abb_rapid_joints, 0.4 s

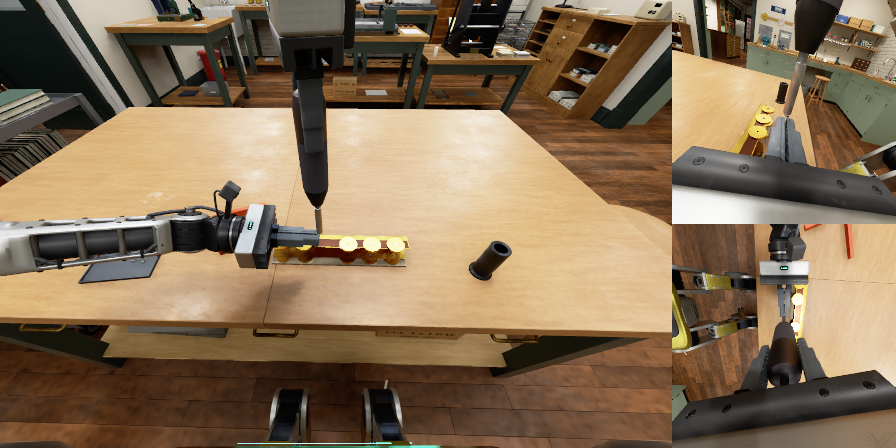R joints 127 8 -96 85 -53 93 -29, 374 30 335, 0 0 -100, 97 26 0, 37. L joints 73 57 -105 111 6 32 -124, 374 41 137, 3 -99 -12, -100 -3 0, 1. Torso joints 346. Base. Head 0 48. Camera 119 0 457, 67 0 -74, 0 -100 0
T_ROB_R: MoveAbsJ [127.3,8.1,-96.3,85.1,-53.1,93.0,-29.2], vmax, fine, tool0;
T_ROB_R: g_MoveTo 36.7;
T_ROB_L: MoveAbsJ [73.1,57.4,-105.0,111.1,5.7,32.1,-123.9], vmax, fine, tool0;
T_ROB_L: g_MoveTo 1.5;
Set_torso [346.0];
Set_base [0.0,0.0,0.0];
Set_head [-0.1,48.0];

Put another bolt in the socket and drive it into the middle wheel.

T_ROB_R: MoveAbsJ [127.5,8.4,-96.0,85.2,-53.1,93.0,-29.2], vmax, fine, tool0;
T_ROB_R: g_MoveTo 26.8;
T_ROB_L: MoveAbsJ [72.9,57.4,-104.4,111.3,6.3,32.5,-124.2], vmax, fine, tool0;
T_ROB_L: g_MoveTo 0.0;
Set_head [0.0,48.0];
